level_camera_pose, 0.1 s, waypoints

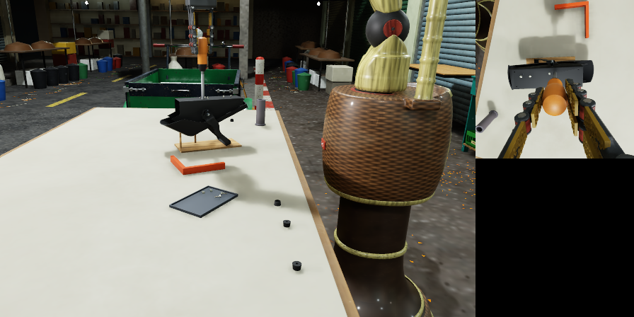R -116 58 1325, 1 100 0, -93 1 -38, 36. Base. Camera 400, 0 31 95, 100 -1 0
R471514581501600500407501462036 B500500500

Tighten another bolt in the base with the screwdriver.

R471516581501600500407501462020
